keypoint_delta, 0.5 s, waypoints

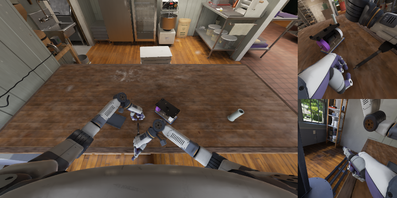R -61 676 107, -16 86 -48, -94 -28 -19, 0, tips 67 94 80, 22 39 73, 5 32 59, -11 30 56, -28 38 69. L -81 694 336, 3 94 -35, -100 0 -9, 3, tips 18 -34 107, 18 -60 107, 7 -43 74, -10 -41 66, -21 -39 60. Base. Head 0 52. Camera 698, 0 79 61, 100 0 0

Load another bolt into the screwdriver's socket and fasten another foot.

R502491493498499499498499499t497501500i500501498m500502498r500501498l499500498 L500500500496500499504500500t500500500i500500500m500500500r500500500l500500499 B500500500 E500500
